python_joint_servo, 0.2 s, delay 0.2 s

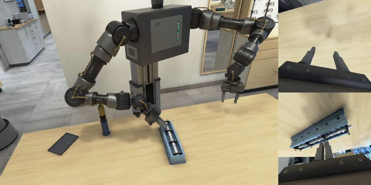R joints -8 47 -39 131 -23 -45 42, 327 -171 92, 47 48 -74, -71 70 0, 6. L joints 82 40 -115 118 -66 -19 119, 401 268 116, 0 0 -100, 73 68 0, 60. Torso joints 829. Base. Camera 904 -647 744, -75 43 -51, 53 84 -7
right.servo_j([-0.133, 0.821, -0.686, 2.289, -0.394, -0.792, 0.733])
right.gripper.move(0.006)
left.servo_j([1.427, 0.690, -2.005, 2.059, -1.145, -0.340, 2.073])
left.gripper.move(0.060)
torso.move(0.829)
base.move(0.000, 0.000, 0.000)

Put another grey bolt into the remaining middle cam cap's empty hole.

right.servo_j([-0.145, 0.810, -0.683, 2.267, -0.377, -0.777, 0.703])
right.gripper.move(0.000)
